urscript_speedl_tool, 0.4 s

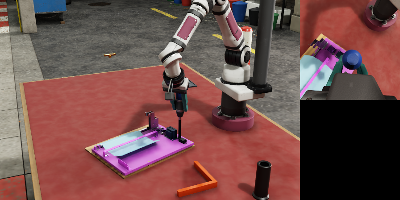R 98 540 1228, 17 88 44, 93 0 -37, 29. Camera 1456, -1 38 92, 100 2 0

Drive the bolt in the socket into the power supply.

speedl(in_tool([0.001, 0.005, 0.002, 0.00, 0.00, 0.00]), a=5)
rq_move(255)
